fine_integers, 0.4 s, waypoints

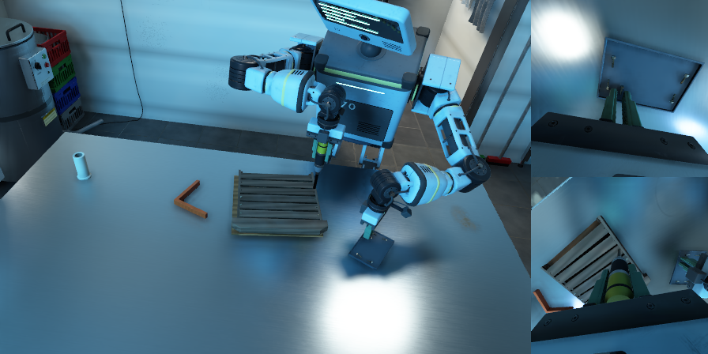R 427 -52 195, -1 0 -100, 0 100 0, 32. L 527 165 19, -1 0 -100, 97 -25 -1, 11. Base. Camera 1493 109 937, -74 -24 -63, -36 93 7
42663,-5151,19540,45,-31327,56,3216,52659,16519,1906,-24851,-19173,95,1075,0,0,0

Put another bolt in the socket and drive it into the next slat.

42749,-5119,19240,52,-31384,18,1460,52778,16542,1354,-24886,-19216,25,1075,18,-17,-1
